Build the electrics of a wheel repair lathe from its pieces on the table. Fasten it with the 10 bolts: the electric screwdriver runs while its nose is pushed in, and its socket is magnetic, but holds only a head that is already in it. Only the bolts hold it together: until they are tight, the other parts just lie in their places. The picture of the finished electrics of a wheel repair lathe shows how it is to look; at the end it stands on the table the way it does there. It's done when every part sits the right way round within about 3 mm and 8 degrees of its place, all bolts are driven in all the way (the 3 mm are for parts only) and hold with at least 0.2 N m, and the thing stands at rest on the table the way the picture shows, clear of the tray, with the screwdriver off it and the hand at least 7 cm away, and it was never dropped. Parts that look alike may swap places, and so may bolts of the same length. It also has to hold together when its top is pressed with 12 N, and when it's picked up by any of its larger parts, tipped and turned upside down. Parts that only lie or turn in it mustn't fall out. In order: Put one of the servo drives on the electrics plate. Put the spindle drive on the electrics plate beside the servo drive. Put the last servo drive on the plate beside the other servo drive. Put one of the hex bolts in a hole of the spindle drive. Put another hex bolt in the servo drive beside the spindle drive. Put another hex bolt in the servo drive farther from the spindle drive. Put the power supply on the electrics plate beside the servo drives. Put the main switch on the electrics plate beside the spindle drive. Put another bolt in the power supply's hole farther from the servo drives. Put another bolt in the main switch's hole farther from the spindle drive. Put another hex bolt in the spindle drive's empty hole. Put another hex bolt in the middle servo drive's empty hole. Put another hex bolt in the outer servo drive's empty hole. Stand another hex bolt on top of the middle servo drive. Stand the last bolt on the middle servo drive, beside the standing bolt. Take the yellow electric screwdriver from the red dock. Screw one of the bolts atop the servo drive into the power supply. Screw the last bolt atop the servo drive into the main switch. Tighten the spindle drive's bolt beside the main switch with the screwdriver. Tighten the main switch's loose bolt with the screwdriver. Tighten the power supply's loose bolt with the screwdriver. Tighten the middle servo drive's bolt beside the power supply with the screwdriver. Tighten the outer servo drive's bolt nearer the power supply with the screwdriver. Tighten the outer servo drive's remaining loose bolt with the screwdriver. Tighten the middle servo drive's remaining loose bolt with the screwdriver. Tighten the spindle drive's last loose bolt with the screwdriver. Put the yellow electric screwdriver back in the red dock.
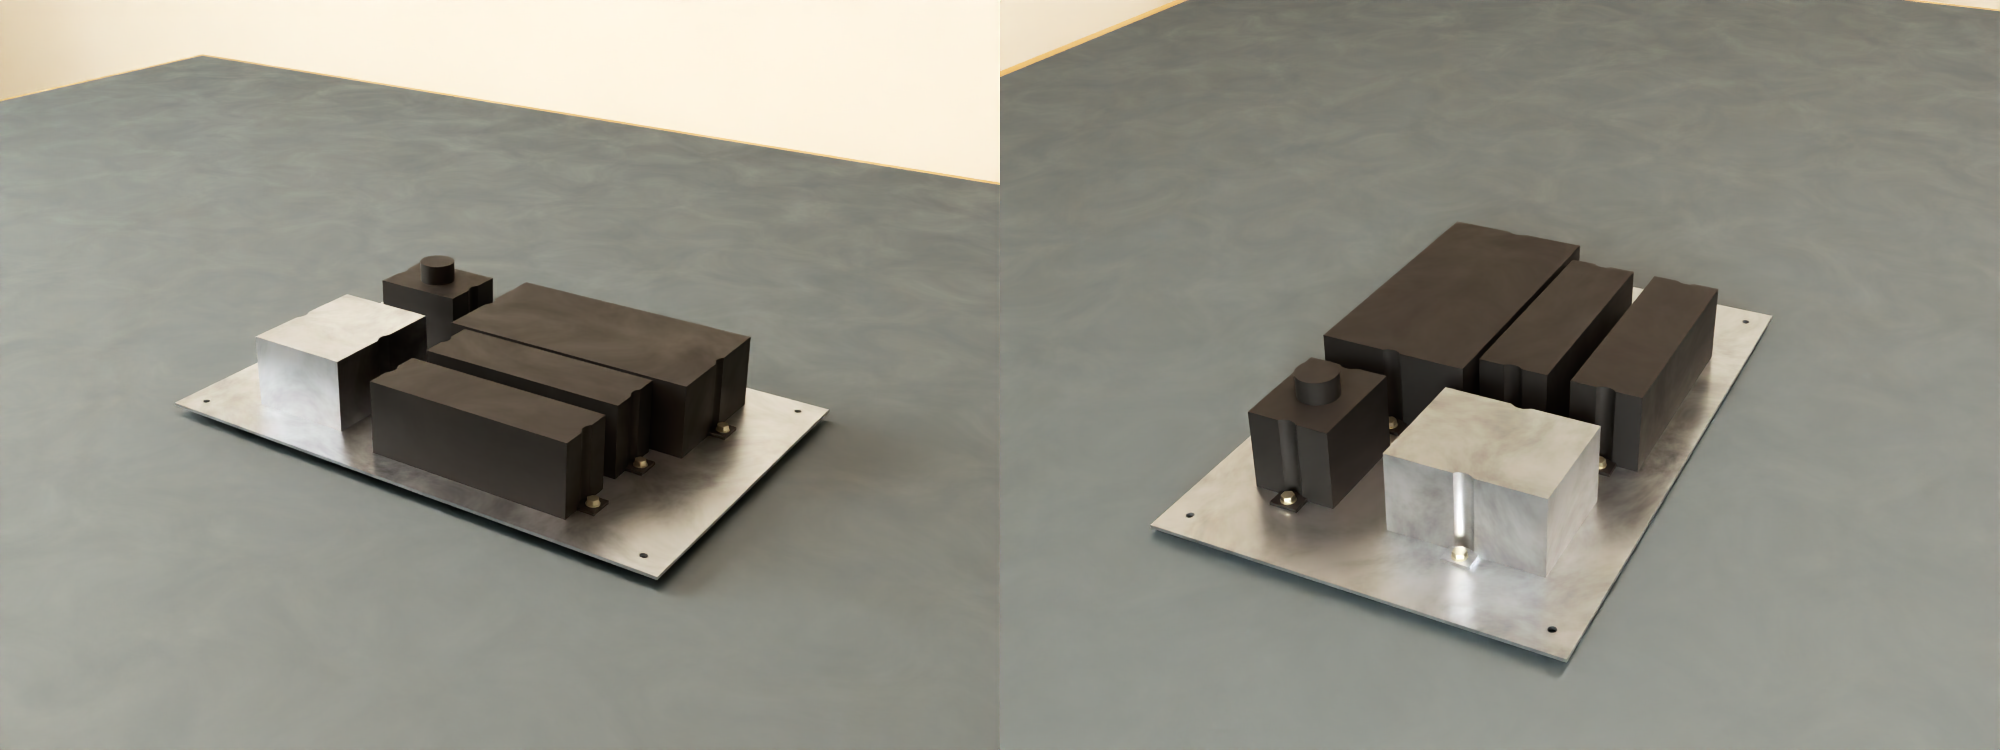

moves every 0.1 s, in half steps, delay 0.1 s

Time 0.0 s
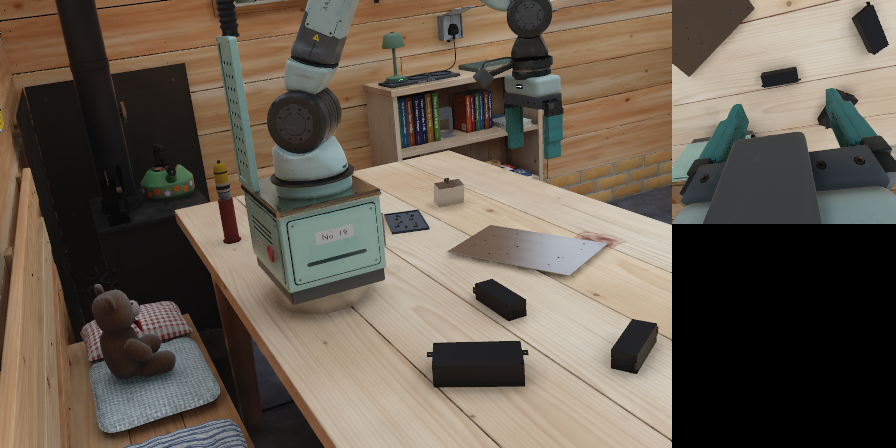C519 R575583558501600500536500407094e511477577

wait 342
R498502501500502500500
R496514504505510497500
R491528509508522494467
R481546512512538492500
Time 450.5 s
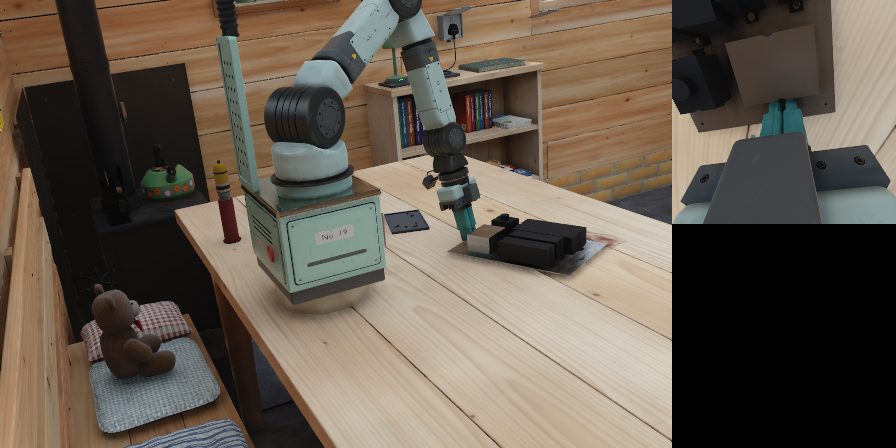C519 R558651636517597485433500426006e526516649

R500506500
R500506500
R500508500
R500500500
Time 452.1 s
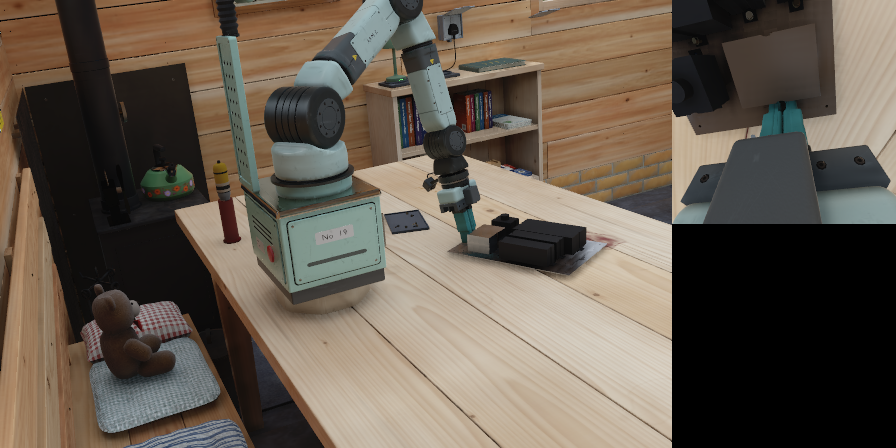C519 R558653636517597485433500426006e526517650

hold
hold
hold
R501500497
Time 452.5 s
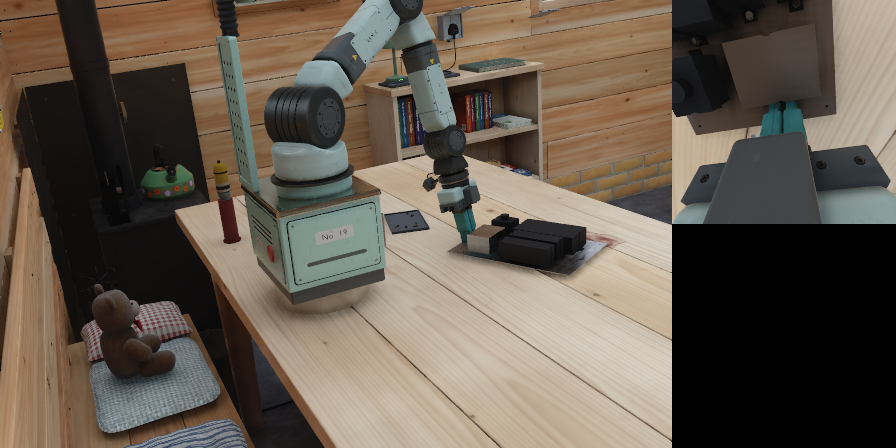C519 R558653636517597485433500426006e526517650

R502502495
R503502496
hold
R502502499
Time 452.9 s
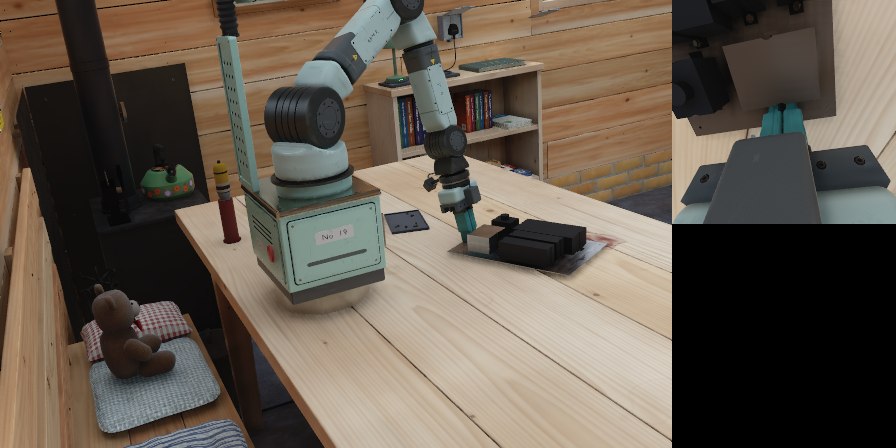C519 R558653636517597485433500426006e527517649

hold
R500502500
R498502501
hold
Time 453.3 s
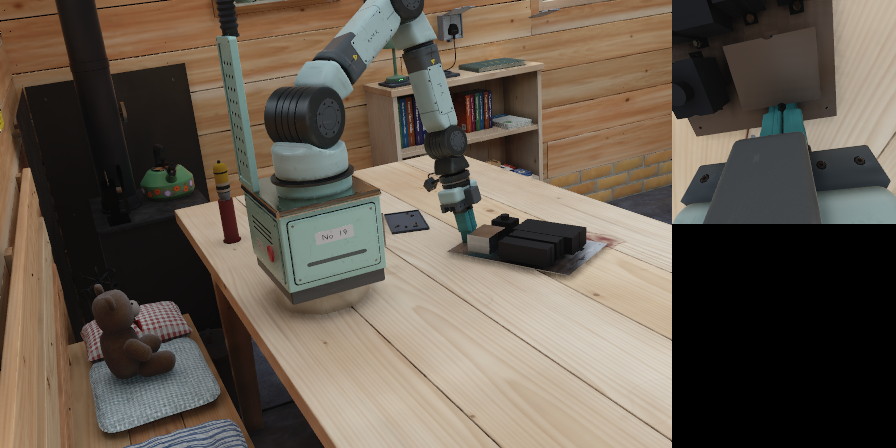C519 R558653636517597485433500426006e527517649

R498502501
hold
R497502499
R496502497
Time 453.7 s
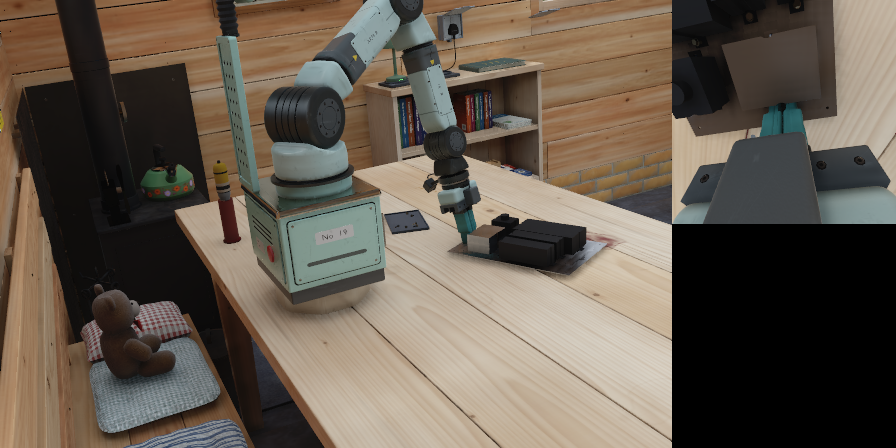C519 R558653636517597485433500426006e526517650

hold
R498502496
hold
R500502496
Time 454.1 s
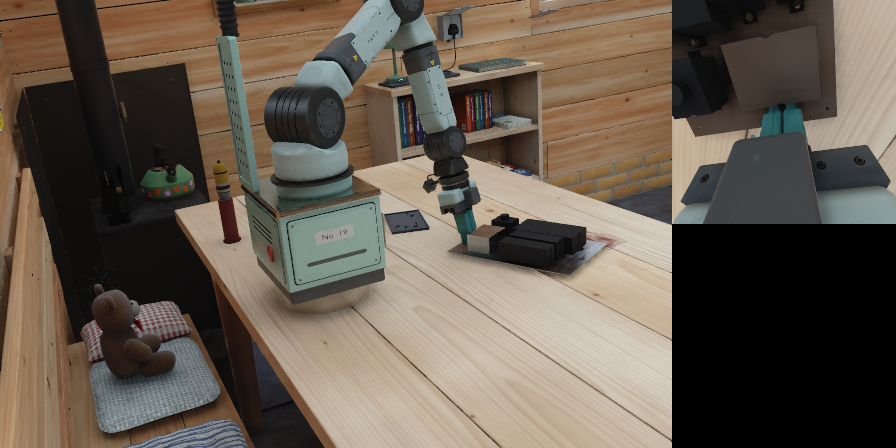C519 R558653636517597485433501426006e527518650

hold
R501502497
R499502498
hold
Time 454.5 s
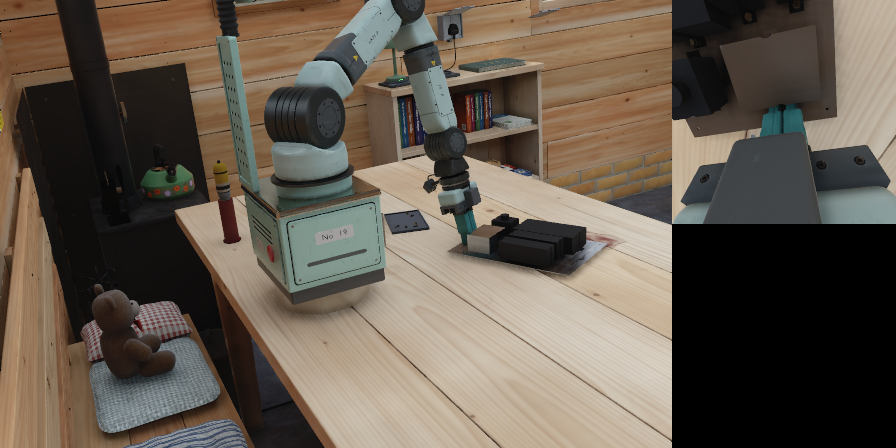C519 R558654636517597485433500426006e527518649

hold
hold
hold
hold
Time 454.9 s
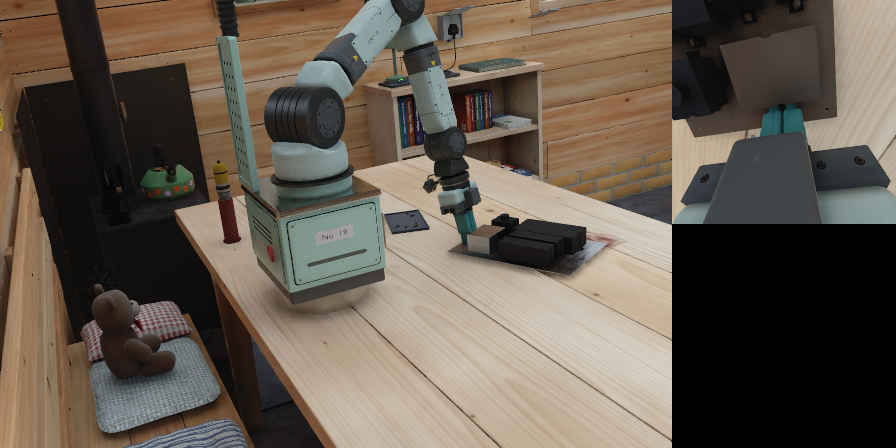C519 R558654636517597485433500426006e527518650

hold
hold
hold
hold
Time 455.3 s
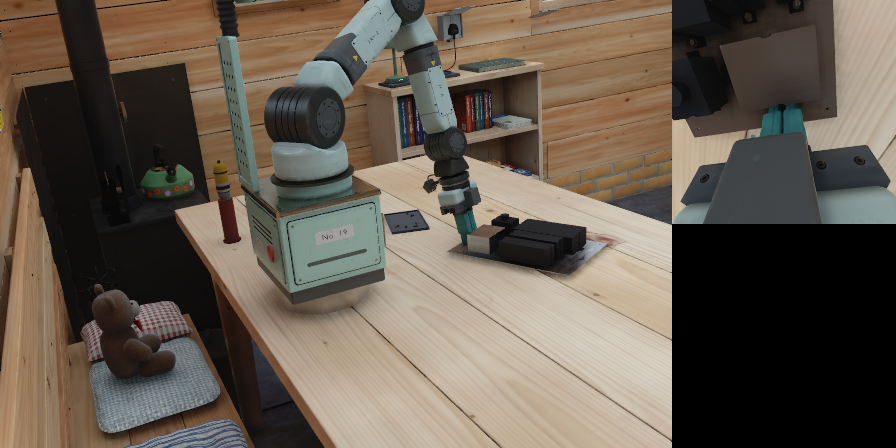C519 R558654636517597485433500426006e527518650

hold
hold
hold
hold
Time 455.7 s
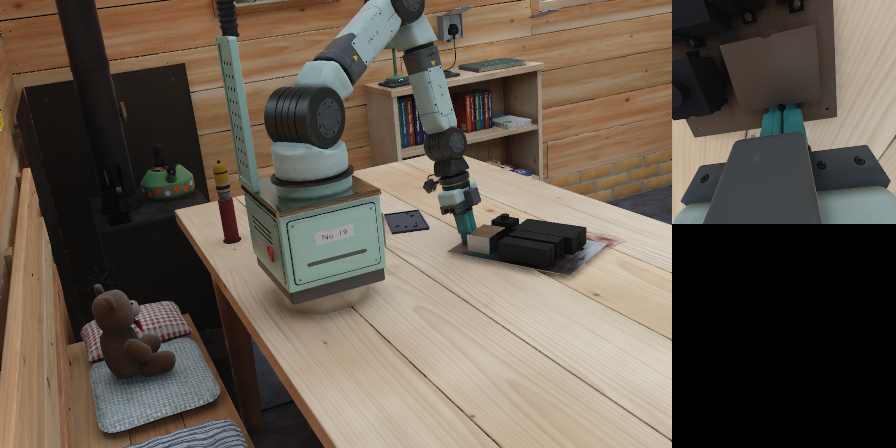C519 R558654636517597485433500426006e527518650

hold
R498500501
hold
R498502501
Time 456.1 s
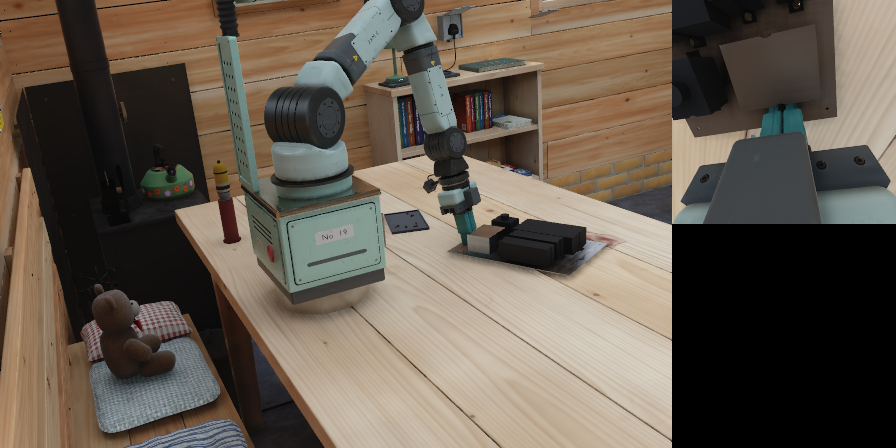C519 R558653636517597485433500426006e527518650

R498504501
R500500500
hold
hold
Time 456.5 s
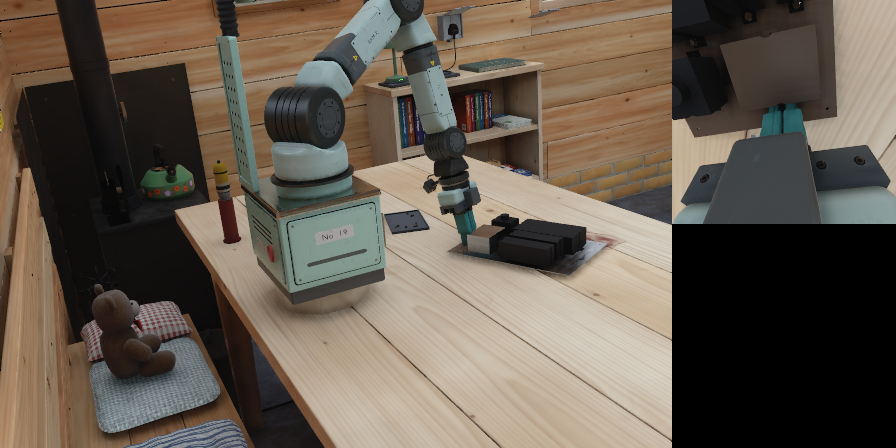C519 R558653636517597485433500426006e527518650

hold
hold
hold
hold
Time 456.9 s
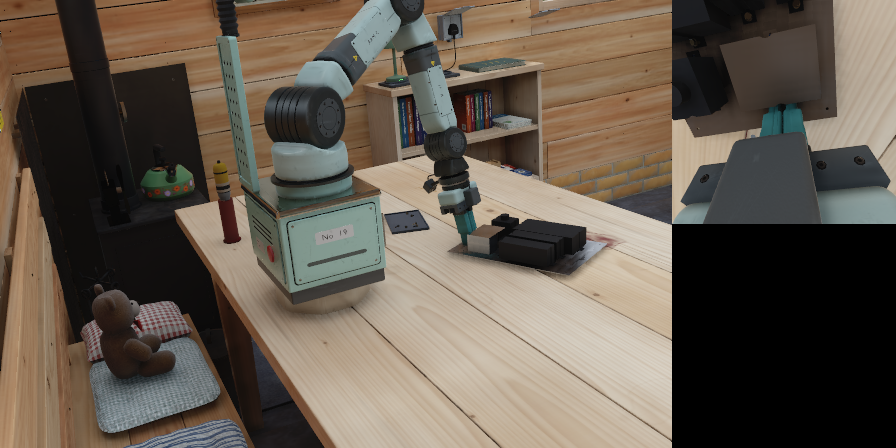C519 R558654636517597485433500426006e527518650

hold
hold
hold
hold
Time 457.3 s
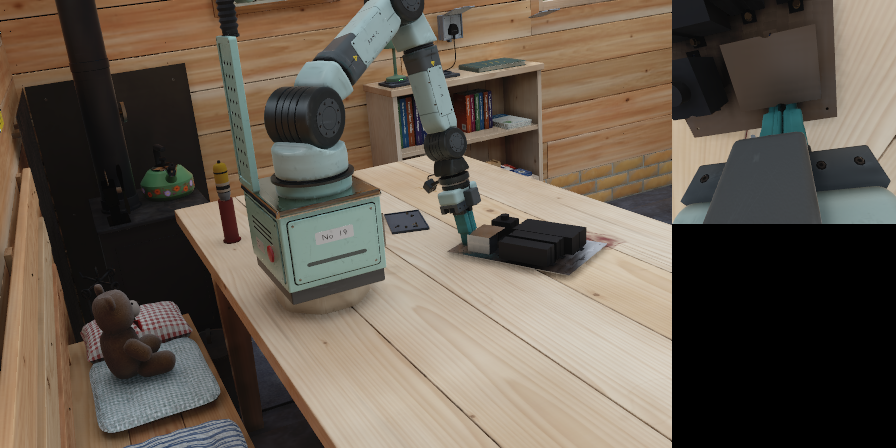C519 R558654636517597485433500426006e527518650

hold
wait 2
R500500500500500500514
R498500501500500500505
hold
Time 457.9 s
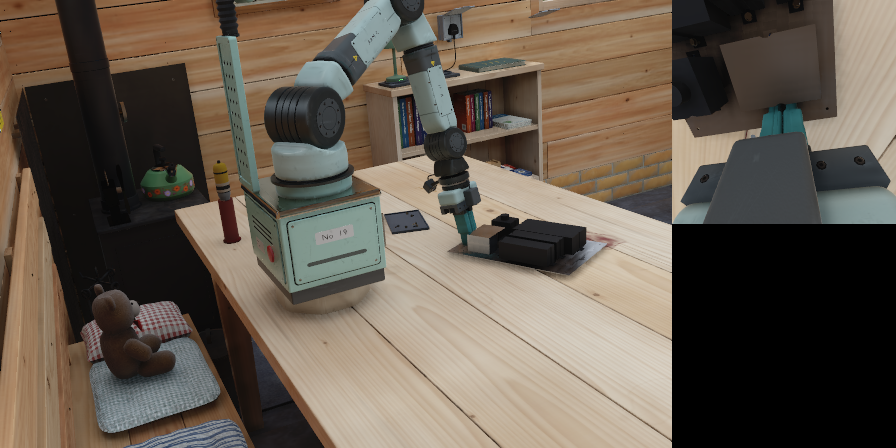C519 R558654636517597485433500426006e527518650

R501500502
hold
R500496500
R498490501500500500511
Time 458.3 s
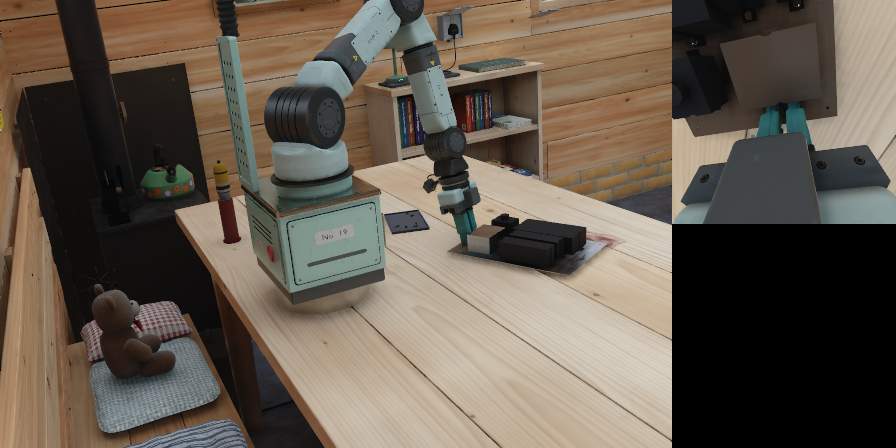C519 R558653636517597485433500426011e527518650

R496478504
R491468509
R489464510
R489464510
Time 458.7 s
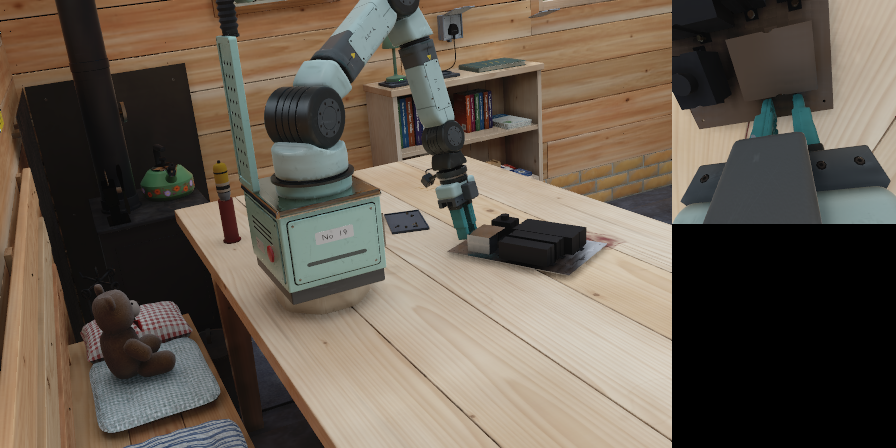C519 R557649637517597485433500426022e524514649

R492472506
hold
hold
hold
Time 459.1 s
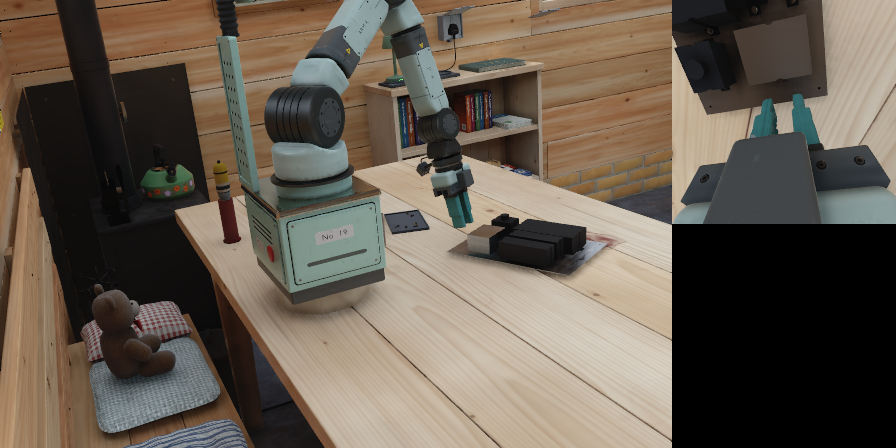C519 R555643639517597485433500426022e519509648

hold
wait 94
R499494503
R494482505
R489478510504502496500
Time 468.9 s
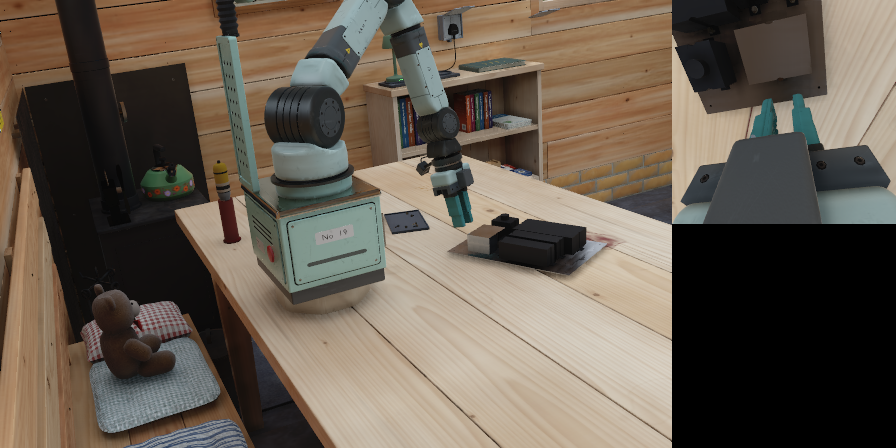C519 R555643639517597485433500426022e519509648

R487484515514508488500
R485496523526512485508
R477502534540518482500
R470504544551520486500
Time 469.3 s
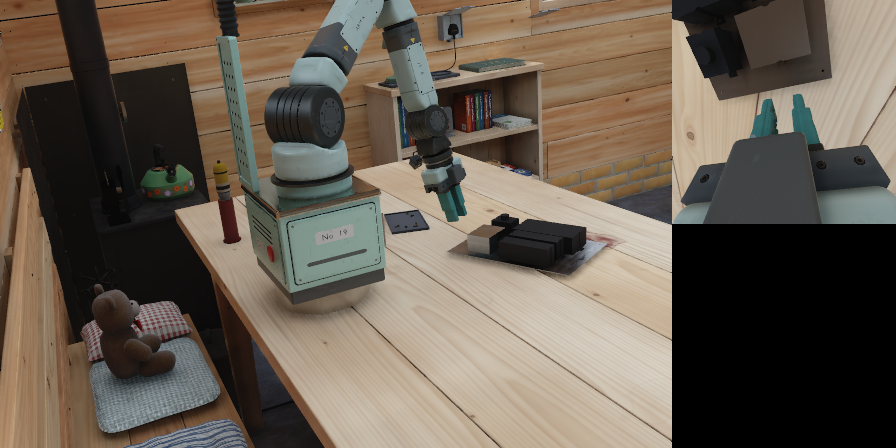C519 R552640643525597498429517432022e517504646

R468504547558522496500e582508432
R465504551561522506500
R461504551560522513500
R457504548559522520500
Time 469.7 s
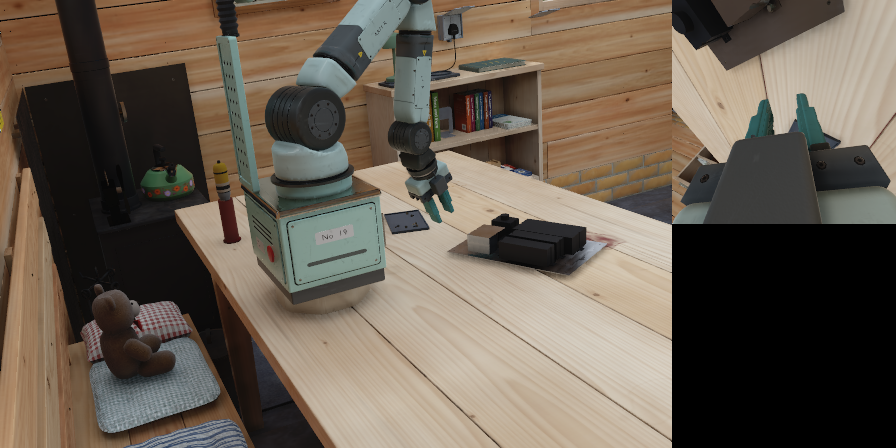C519 R544641653530590533419542458030e532506633

R455504549557522525500e591574432
R457504548556520528500
R459506543554520533500e580602431
R461506542554520536500
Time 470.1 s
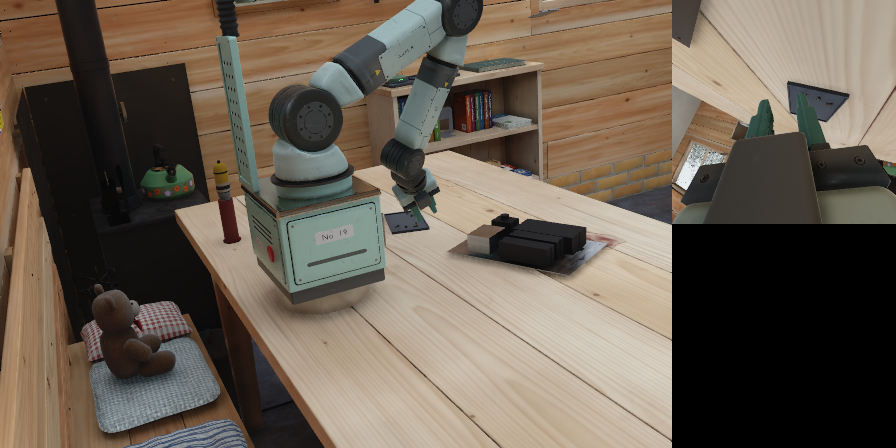C519 R535642663522574563407537490030e552521619

R462506541550520538500
R465506537545518536500
R472508529537514531500e529606450
R478514520527510522500
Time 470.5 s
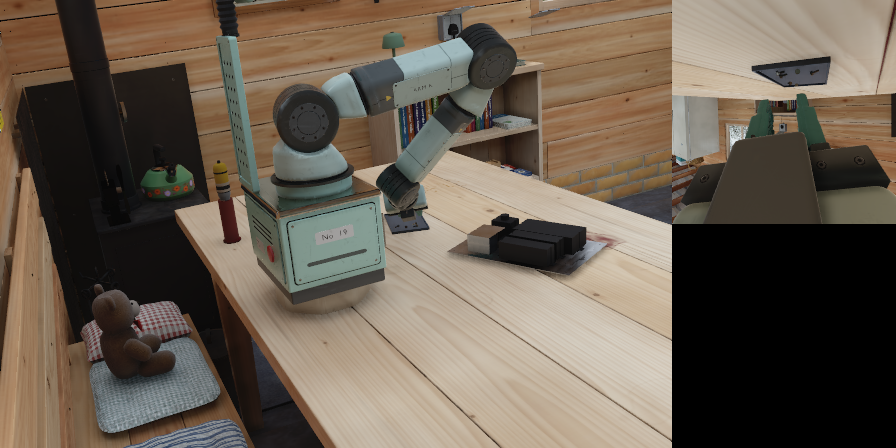C519 R527643672516554583401510513030e564545605

R486522512515506513500
R492522506507502505500
hold
hold
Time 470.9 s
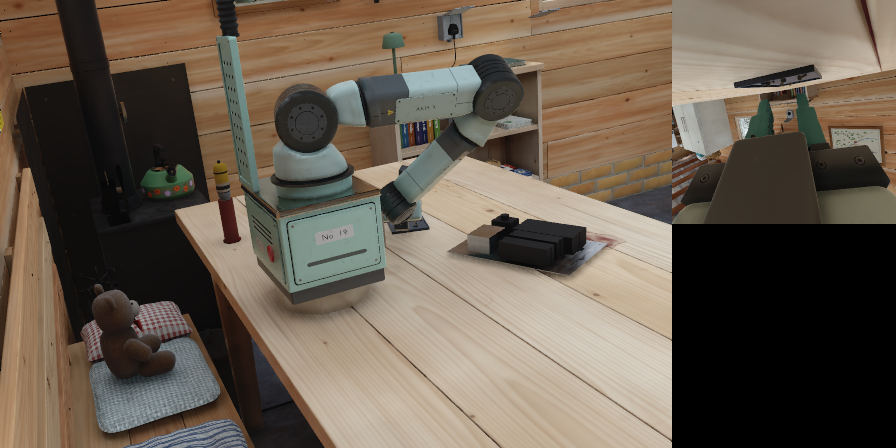C519 R525647674515546587401500517030e566560601

R500502500
hold
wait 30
R501500502500500500482
R500504504
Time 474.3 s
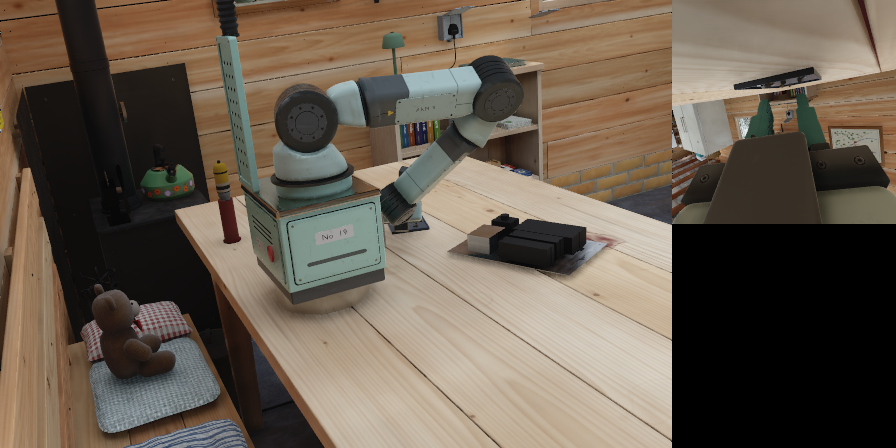C519 R525648674515546587401500517030e566561601

R499506507
R500508509
R500506509
R501506506
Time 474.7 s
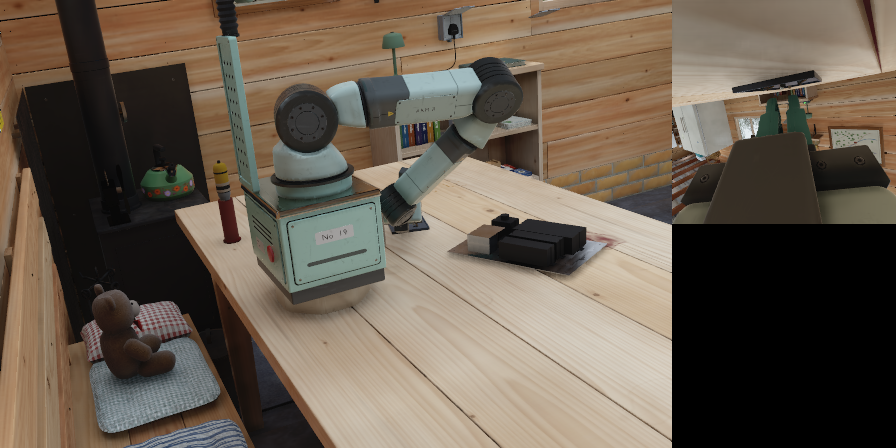C519 R525649676515546587401500517012e566562602

R501506506
R500506509
R498506510
R497506508500502500500
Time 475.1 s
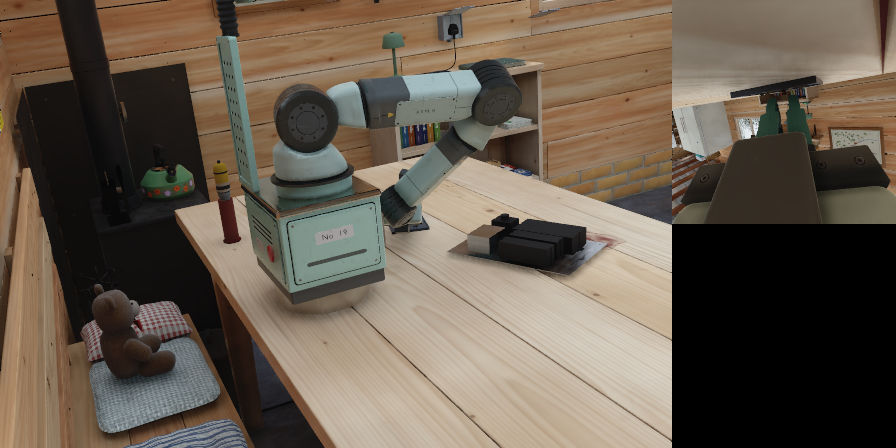C519 R525650677515546587401500517012e566563603

R498506505
R499506507e497502513
R500504509
R500504504
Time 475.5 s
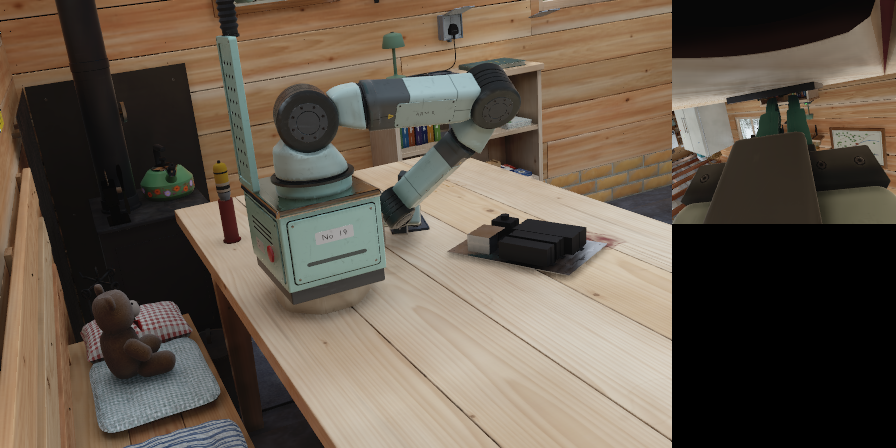C519 R525651679516546587402500518012e566565605

R500504500
R500506500
R500506500
R499506498
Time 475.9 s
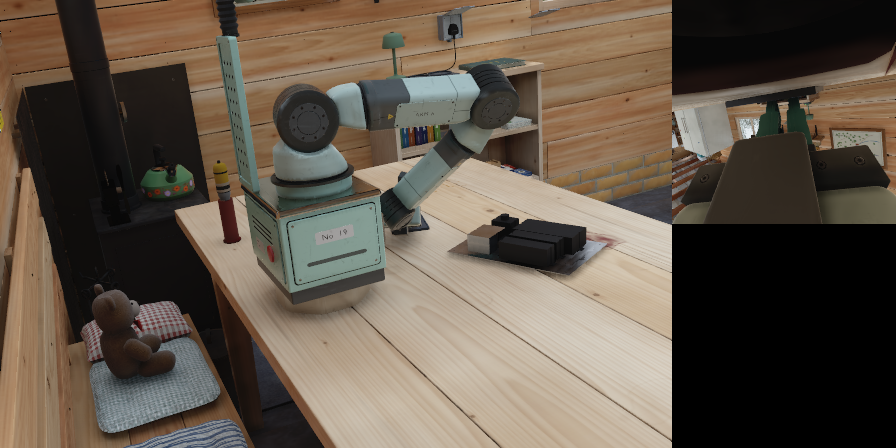C519 R525652680516546587402500518012e565565605

hold
R500500500
hold
hold
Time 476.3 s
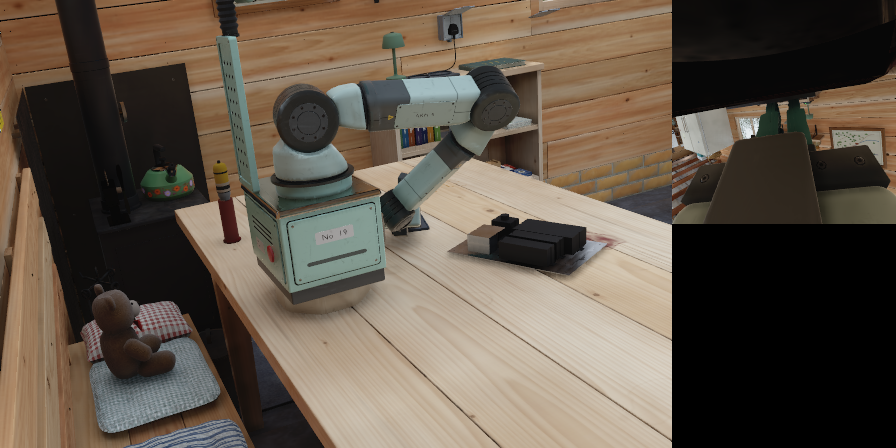C519 R525653679516546587402500518012e565566605

hold
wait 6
R502500499
R504498498
hold
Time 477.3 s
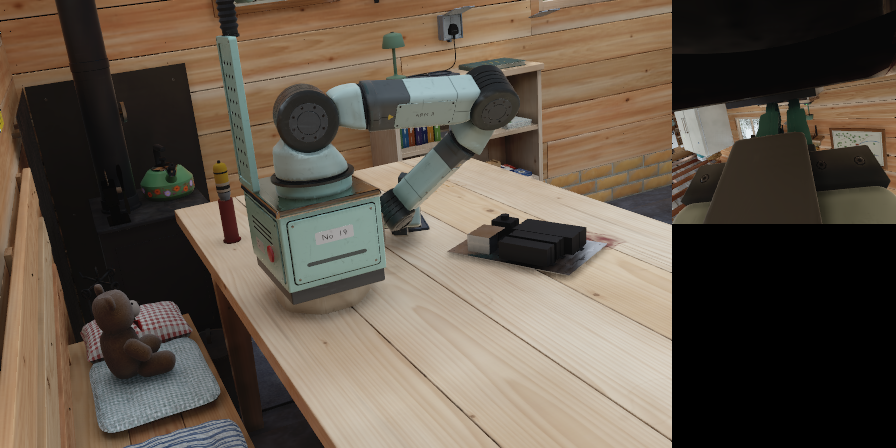C519 R525653679516546587402500518012e565566605

hold
R500500500500500500488
hold
hold
hold
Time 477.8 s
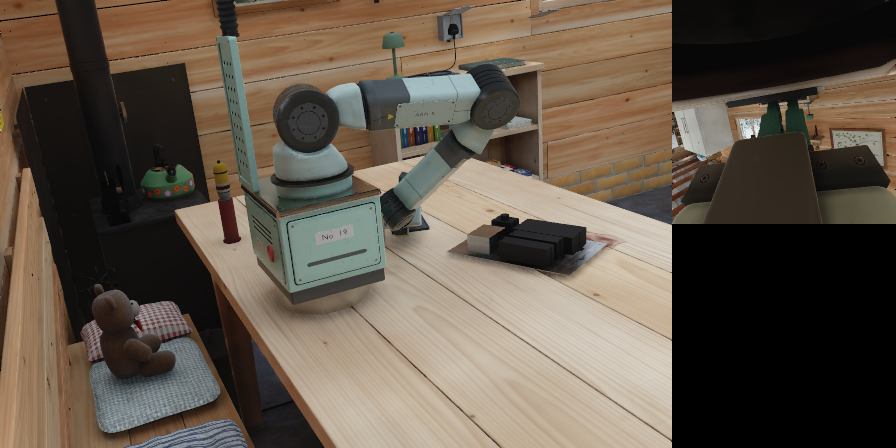C519 R525652679516546587402500518007e566565605

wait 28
R502494499
R505482497497498499500
R516478492488494495500
R527486487478488491500
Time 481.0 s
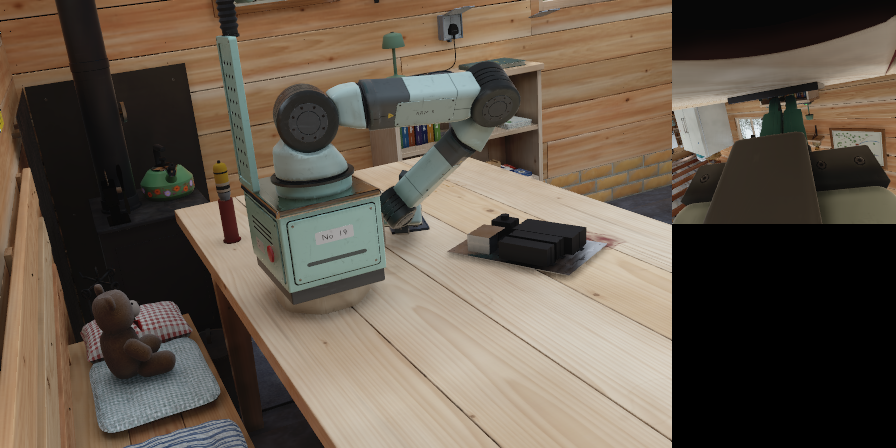C519 R526651679516547587402501517006e566563605

R537492480466480486500
R546496475454474480500
R555496471449472478500e446358554
R557494467447472479500
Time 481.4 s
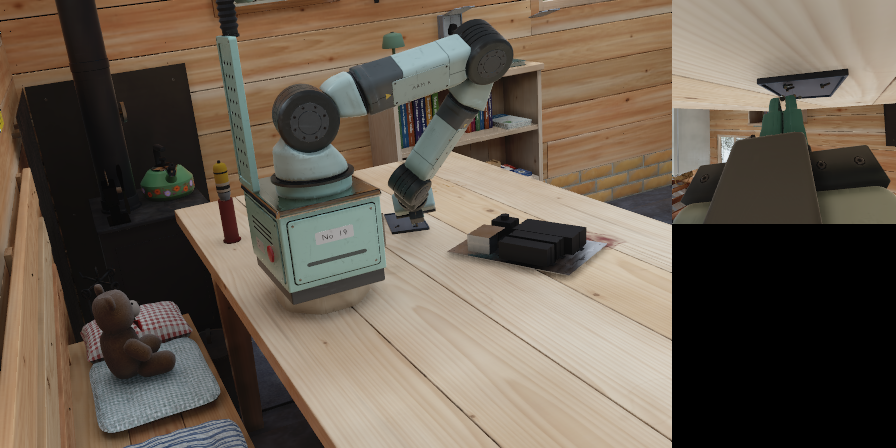C519 R533648675510565575401514502006e562539609

R558494464445472480500
R558494464445470480500
R559494466445470480500
R559492466445472483500
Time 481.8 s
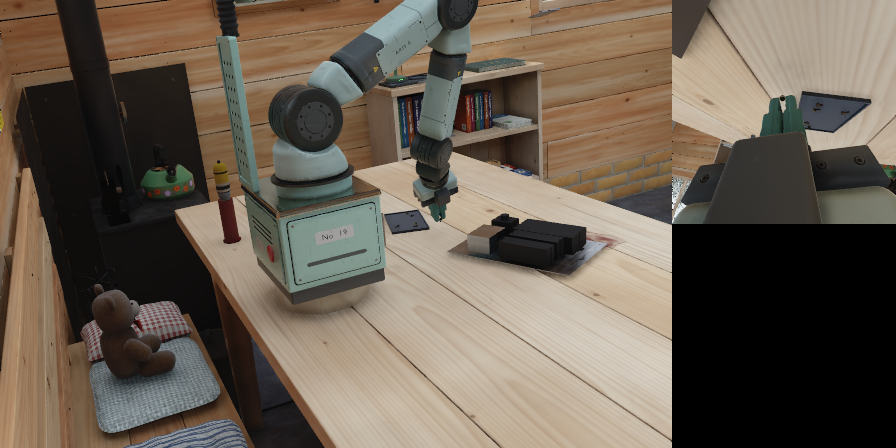C519 R546647667508588546407523472006e548516621

R561492465443472484500
R560492463442472486500
R558494464445472489500
R555498466450472494500e472524552
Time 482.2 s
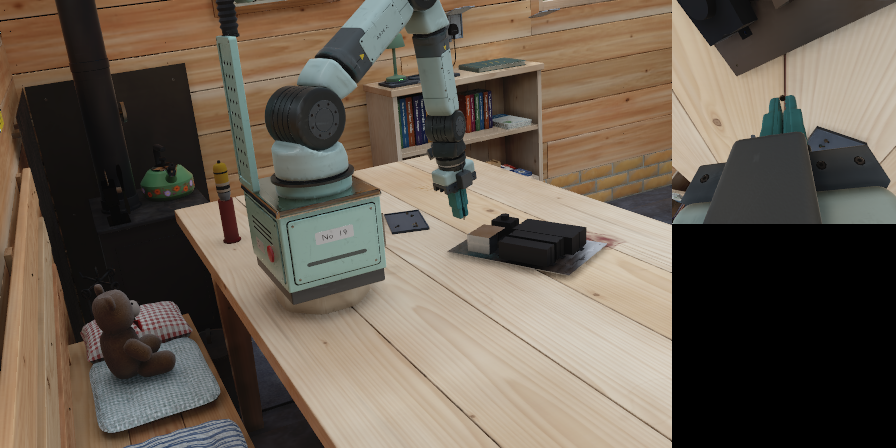C519 R559645660513599509418516445006e532509638

R547502472464474500500
R538508481485478505500
R527518487501486506500
R521528488
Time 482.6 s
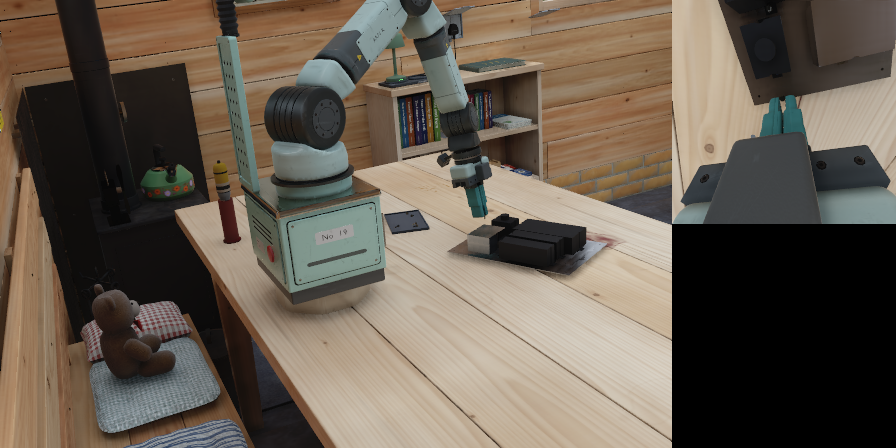C519 R569645654514598487431500428006e532514642

R513526491
R506514495
hold
hold
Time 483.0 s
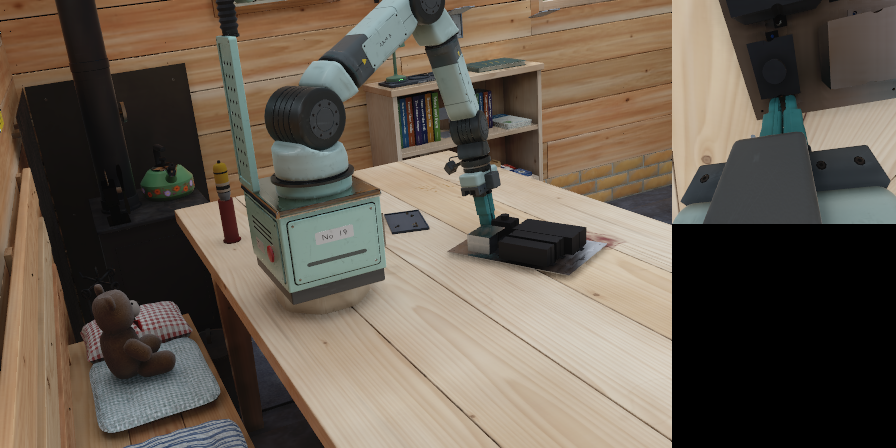C519 R572650652513599488432500426006e536518640

hold
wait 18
R502504499
R501508497
R503510496
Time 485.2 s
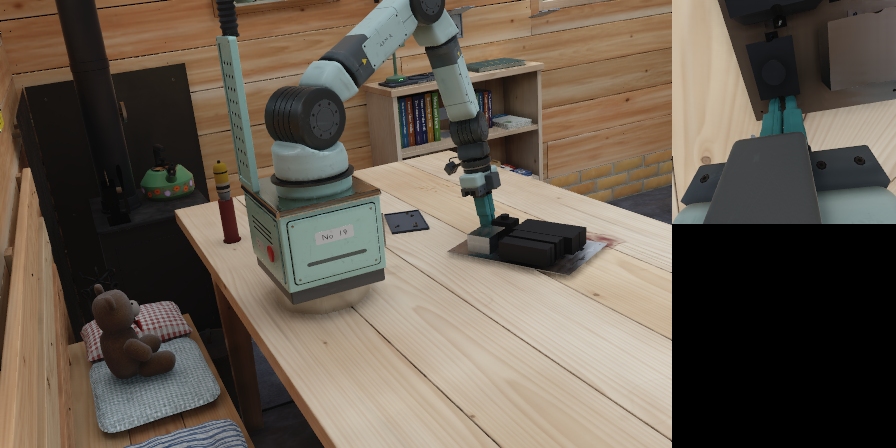C519 R572650652513598488432500426006e536518640

R504510498
hold
hold
R500500500
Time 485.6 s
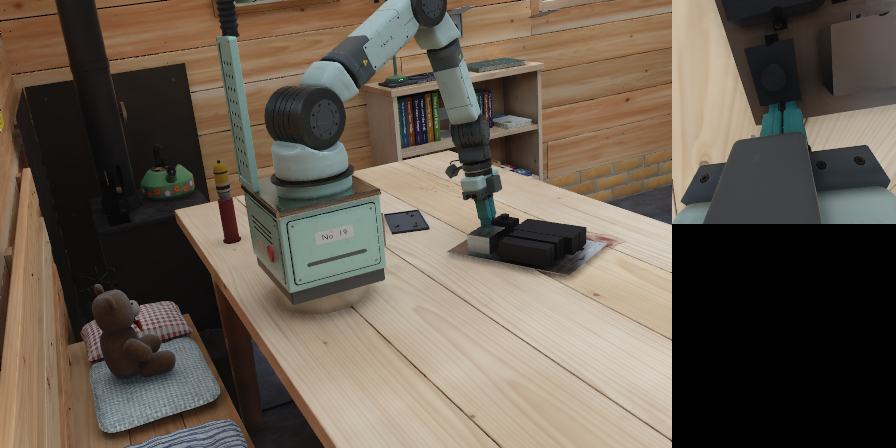C519 R572652652513598488432500426006e537519641

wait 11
R501500497
R501502497
R501506497
R500508500
R500508500
